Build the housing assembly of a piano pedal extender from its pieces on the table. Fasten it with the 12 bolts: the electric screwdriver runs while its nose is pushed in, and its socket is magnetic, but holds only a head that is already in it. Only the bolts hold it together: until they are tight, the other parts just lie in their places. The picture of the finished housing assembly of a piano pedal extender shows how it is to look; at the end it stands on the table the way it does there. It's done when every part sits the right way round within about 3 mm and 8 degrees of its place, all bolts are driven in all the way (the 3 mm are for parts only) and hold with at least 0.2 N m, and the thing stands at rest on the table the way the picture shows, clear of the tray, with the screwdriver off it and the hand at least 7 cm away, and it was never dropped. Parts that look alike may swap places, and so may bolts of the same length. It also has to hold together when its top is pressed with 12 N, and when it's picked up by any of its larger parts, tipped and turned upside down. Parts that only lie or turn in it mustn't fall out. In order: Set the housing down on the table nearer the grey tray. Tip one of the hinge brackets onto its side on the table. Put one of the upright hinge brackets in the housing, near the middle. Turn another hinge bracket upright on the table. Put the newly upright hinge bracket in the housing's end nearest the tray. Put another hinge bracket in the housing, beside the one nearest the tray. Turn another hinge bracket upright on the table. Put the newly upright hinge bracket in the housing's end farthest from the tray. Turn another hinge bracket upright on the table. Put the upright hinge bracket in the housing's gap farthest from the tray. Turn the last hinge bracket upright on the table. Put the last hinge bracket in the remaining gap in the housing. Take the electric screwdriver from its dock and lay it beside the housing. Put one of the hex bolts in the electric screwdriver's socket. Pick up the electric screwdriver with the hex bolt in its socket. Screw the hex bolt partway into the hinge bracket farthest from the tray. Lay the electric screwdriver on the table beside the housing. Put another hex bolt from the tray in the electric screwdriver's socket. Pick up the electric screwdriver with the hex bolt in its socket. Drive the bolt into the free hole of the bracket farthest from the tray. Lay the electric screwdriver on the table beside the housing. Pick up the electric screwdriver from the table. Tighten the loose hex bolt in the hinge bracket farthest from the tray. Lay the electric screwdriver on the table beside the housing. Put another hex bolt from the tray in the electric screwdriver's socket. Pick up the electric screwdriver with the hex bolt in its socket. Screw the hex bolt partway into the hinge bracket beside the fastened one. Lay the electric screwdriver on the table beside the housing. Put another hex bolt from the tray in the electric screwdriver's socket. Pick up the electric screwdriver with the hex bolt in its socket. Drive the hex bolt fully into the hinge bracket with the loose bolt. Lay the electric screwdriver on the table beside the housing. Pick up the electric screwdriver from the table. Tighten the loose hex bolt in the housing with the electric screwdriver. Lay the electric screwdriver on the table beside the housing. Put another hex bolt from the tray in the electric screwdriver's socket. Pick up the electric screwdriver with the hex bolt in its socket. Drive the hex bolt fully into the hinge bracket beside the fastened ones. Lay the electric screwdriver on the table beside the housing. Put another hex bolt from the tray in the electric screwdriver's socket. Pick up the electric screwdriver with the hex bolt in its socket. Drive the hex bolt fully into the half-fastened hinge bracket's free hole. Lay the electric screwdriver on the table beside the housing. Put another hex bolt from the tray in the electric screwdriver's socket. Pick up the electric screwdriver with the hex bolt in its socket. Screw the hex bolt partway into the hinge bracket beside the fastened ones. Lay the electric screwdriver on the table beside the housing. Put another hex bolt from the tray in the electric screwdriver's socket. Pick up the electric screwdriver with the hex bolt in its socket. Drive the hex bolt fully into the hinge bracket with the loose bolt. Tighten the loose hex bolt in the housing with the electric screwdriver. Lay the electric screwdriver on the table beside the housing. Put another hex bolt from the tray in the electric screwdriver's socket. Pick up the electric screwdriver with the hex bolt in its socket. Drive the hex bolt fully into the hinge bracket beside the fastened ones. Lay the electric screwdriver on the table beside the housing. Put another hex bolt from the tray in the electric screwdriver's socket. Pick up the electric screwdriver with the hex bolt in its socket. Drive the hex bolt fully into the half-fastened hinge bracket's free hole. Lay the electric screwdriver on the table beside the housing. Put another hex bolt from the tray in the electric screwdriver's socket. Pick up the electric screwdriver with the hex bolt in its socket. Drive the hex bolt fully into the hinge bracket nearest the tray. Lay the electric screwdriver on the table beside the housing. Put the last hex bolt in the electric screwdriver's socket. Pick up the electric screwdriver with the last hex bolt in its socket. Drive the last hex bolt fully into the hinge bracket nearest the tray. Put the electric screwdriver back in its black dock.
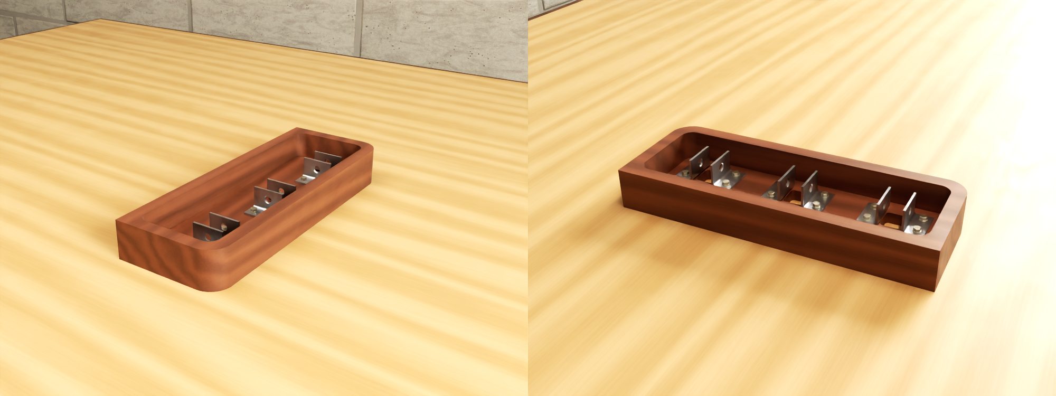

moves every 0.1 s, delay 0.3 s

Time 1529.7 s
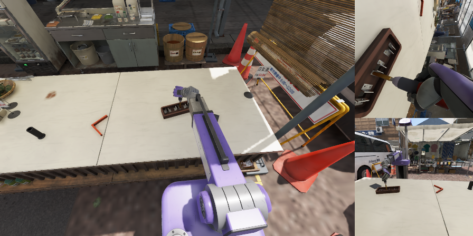C554 R504685439523568569403510521006t516537620i521559622m504556622r488555620l473556607e523641376 E495554

Rt501512496i500491497m500500499
R501499499t502521490i499485495m500497498
R501501499t503525488i499482494m500496498
Rr500499500
R500501499500500500500
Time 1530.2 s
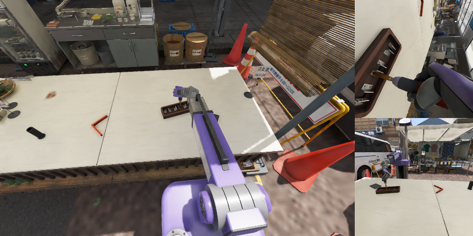C554 R504685439523568569403510521006t516537620i521559622m504556621r488555620l473556607e523641376 E495554

hold
R501502499
hold
hold
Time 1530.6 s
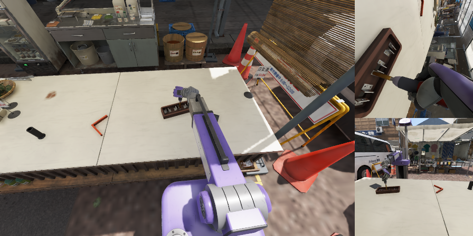C554 R504686439523568569403510521001t516540619i521559622m504552619r488554620l473556607e523641376 E495554

R501501499
hold
R501502499
hold
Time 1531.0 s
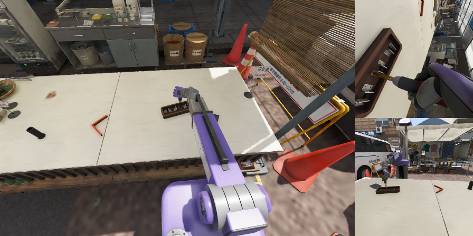C554 R504686439523568570403510521001t516540619i521559622m504552619r488554620l473556607e523642376 E495554

hold
hold
R501502500
hold
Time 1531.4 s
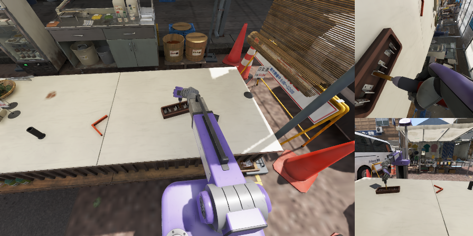C554 R504686439522568570403510521001t516540619i521559622m504552619r488554620l473556607e523642376 E495554

hold
R501502499
hold
hold
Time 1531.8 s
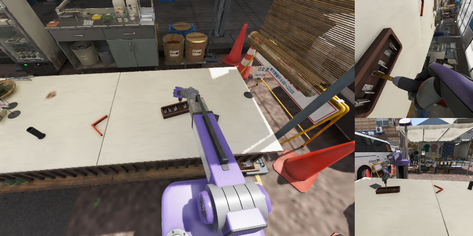C554 R504687439522568570403510521001t516540619i521559622m504552619r488554620l473556607e523642376 E495554

hold
R501502500
hold
hold
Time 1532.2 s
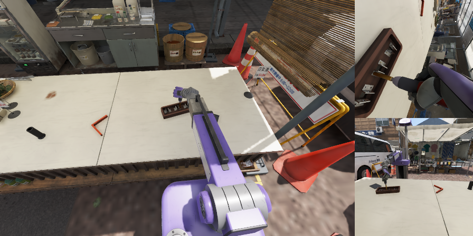C554 R504687439522568570403510521001t516540619i521559622m504552619r488554620l473556607e523642376 E495554

R501502499
hold
hold
R501502500
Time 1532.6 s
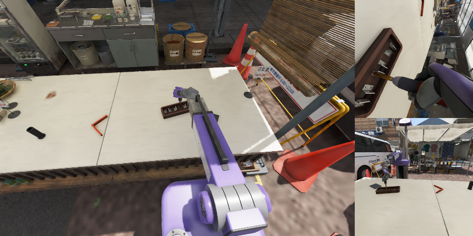C554 R504687439522568570403510521001t516540619i521559622m504552619r488554620l473556607e523642376 E495554

R501503500
hold
hold
hold
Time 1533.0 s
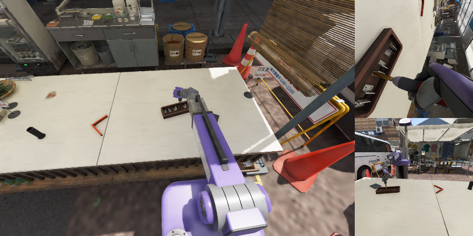C554 R504687439522568570403510521001t516540619i521559622m504552619r488554620l473556607e523643376 E495554

hold
R501503499t505520490
hold
R501503499
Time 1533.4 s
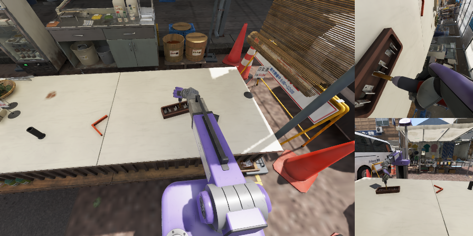C554 R504687439522568570403510521000t514542618i521557622m504552619r488554620l473556607e523643376 E495554

R501503499
hold
hold
hold
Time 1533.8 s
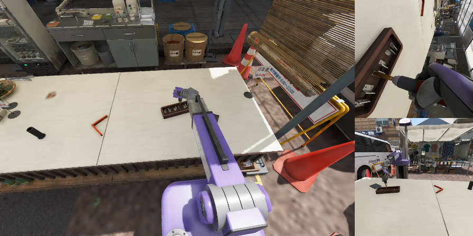C554 R504687439522568570403510521000t515542618i521557622m504552619r488554620l473556607e523643376 E495554

hold
hold
hold
hold
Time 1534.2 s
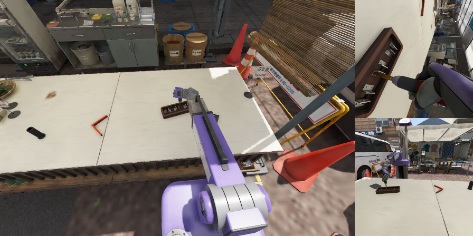C554 R504687439523568570403510522000t515542618i521557622m504552619r488554620l473556607e523643376 E495554

hold
hold
hold
hold
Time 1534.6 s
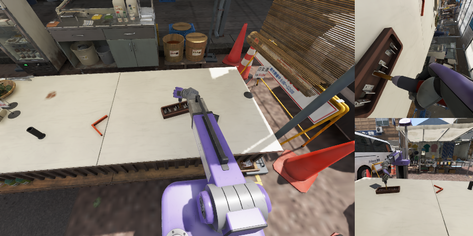C554 R504687439523568570403510522000t515542618i521557622m504552619r488554620l473556607e523643376 E495554

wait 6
R501502500t503516493i499487496m500501501
R501500500t502513495i499489497m500502501
R500498501t502510496i499490497
R500496501t502509496i500491497m500502500
R500497504498500500500t502508497i500492498m500502501
R500498508494500499500i500493498
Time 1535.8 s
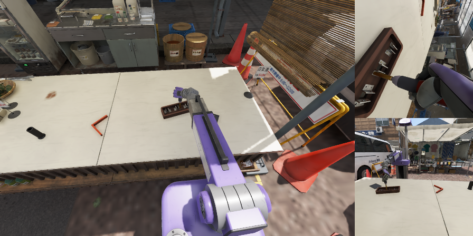C554 R504687440523568570403510521000t515541618i521557622m504553620r488554620l473556607e523643376 E495554

R500500513490500499500t501507498
R499502518485500499500
R500503521483500499500
R500505522481500499500i499494498
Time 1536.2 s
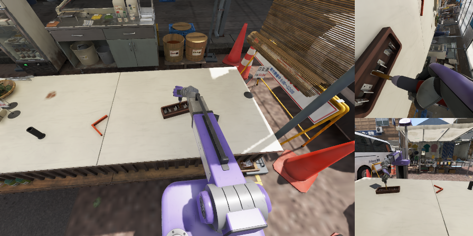C554 R504686441523570568403511521001t516540619i521557622m504555621r488554620l473556607e523641379 E495554

R500506521482500499500t500507498
R499506520482500499500
R499506517485500499500
R499504512489500499500i500494498
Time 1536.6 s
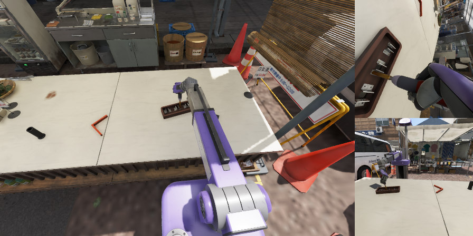C554 R503688448524582552403517518002t516540619i521557622m504555621r488554620l473556607e522637394 E495554

R500500506494500499500
R500496501
R501493499
R501489499
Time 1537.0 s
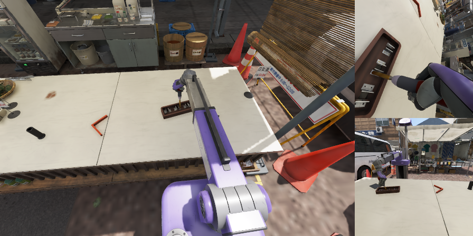C554 R503692454525590535403521514002t516539619i520557622m504555621r488554620l473556607e520636410 E495554

R500486499
R499484499
R496483497
R492483496
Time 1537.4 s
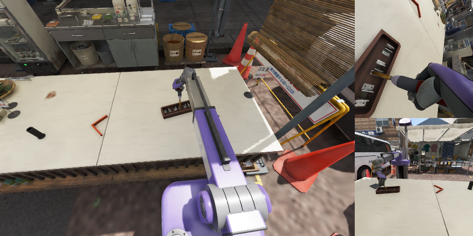C554 R503690454526591533403522513002t516539619i521557622m504555621r488554620l473556607e520634412 E495554

R490486495
hold
hold
hold
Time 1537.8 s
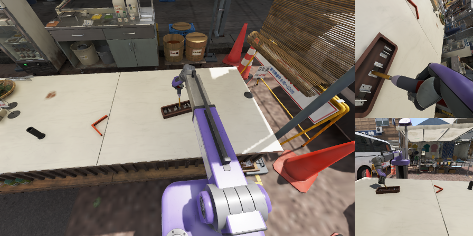C554 R501685454526591533403522513002t516539619i521557622m504555621r488554620l473556607e519630411 E495554

hold
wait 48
R499495499499501501500
R494490499498503502500
R488486498496505503500
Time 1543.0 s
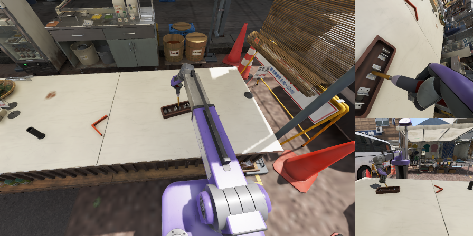C554 R500683453526591533403522513002t516539619i521557622m504555621r488554620l473556607e517628411 E495554

R480488495493508505500
R476493493491510507500
R475498492489513509500
R477501491489514511500
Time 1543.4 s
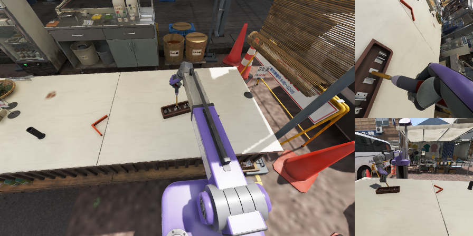C554 R496680453525593529404520517002t516539619i521557622m504555621r488554620l473556607e516626411 E495554

R479504490489514512500
R482507489490514512500
R485509489490514512500
R486511486491515513500
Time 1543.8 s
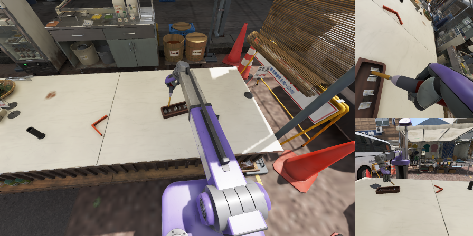C554 R487680449517598512406512531002t516539619i521557622m504555621r488554620l473556607e510626413 E495554

R487512484492515513500
R486513482493515514500
R484514481493514514500
R483516480493514515500
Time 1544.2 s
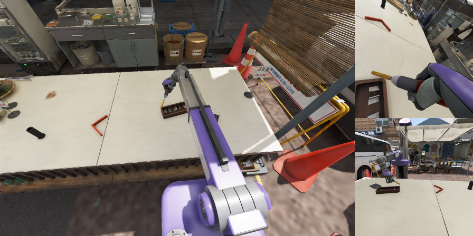C554 R480685444502600498412503547002t516539619i521557622m504555621r488554620l473556607e510631411 E495554

R483517478494514515500
R482519476495514515500
R478521473496514515500
R473523472496514515500
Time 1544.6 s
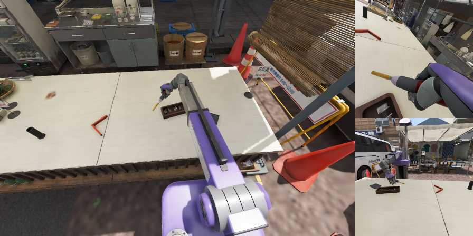C554 R473691437483598490423493563002t516539620i521557622m504555621r488554620l473556607e510639404 E495554

R469526470497514515500t501507497
R469528471498513513500
R473528475499511511500
R481527481499508508500m500501500
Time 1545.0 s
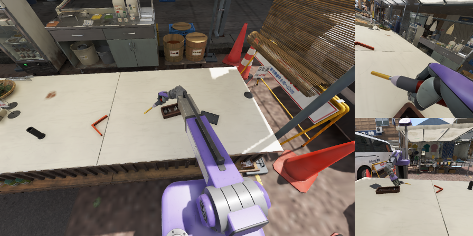C554 R463700427462592489438484577002t516539620i520557622m504555621r488554620l473556607e508651391 E495554

R490524489499505506500
R497520494
R501510498500501501500
R502503498
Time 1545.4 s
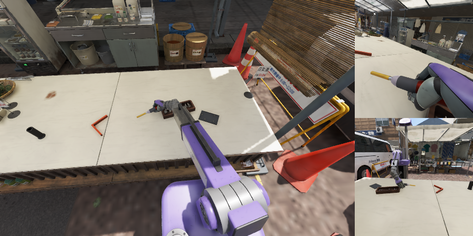C554 R453711419449586493452478585002t516539619i520556621m504556621r488554620l473556607e502665379 E495554

R501498499
hold
hold
hold
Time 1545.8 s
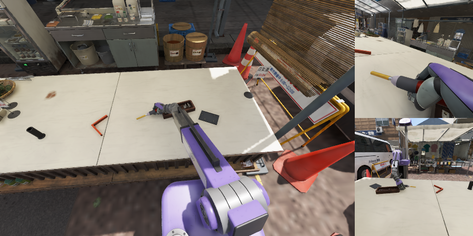C554 R452715418448585494453477585002t516539619i520556621m504556621r488554620l473556607e501671377 E495554

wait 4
Rt500507498
hold
hold
hold
Rt501508497
hold
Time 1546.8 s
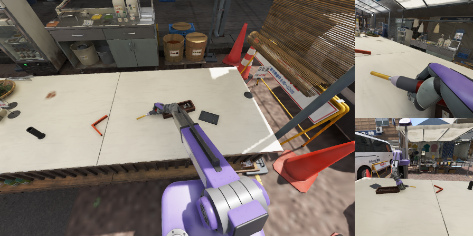C554 R452715418448585494453477585003t516539619i520556621m504556621r488554620l473556607e501671377 E495554

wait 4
R501498499
R500500497501501499500
R498502496501503497500
R497504496501503496500
R499505498
R501505499
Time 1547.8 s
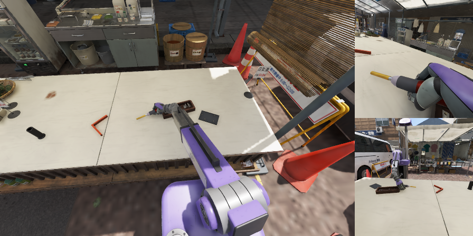C554 R452715418448585494454477586002t516539619i520556621m504556621r488554620l473556607e501671377 E495554

R501505499t500506498i500496499
Rt500503499i500498499
R501500499t500499500i500501500
Rm500501500r500501500l500501500
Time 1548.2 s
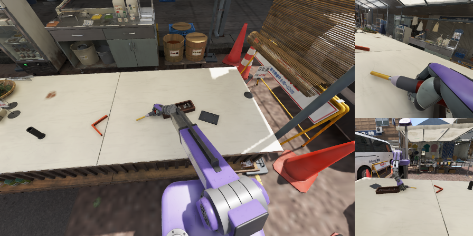C554 R451718418451587497455478587002t516539619i520556621m504556621r488554620l473556607e498672375 E495554

Ri500501500m500502500r500502500l500502500
Rt500500499
Rt500499500i500502501m500503500r500503500l500503500
Rt500494500i500507501m500506500r500507500l500507500
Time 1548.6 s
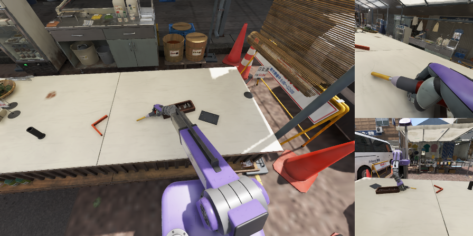C554 R451719418451587497455478587005t516537620i521557622m504556621r488554620l473556607e498673375 E495554

Rt500492501i500510501m500507501r500512500l500507500
Rt500491502i500509501m500506502r500511500l501506500
Rt499495502i500504500m500504501r500508500l500507500
Rt499499501i500500499r500503500l500505500
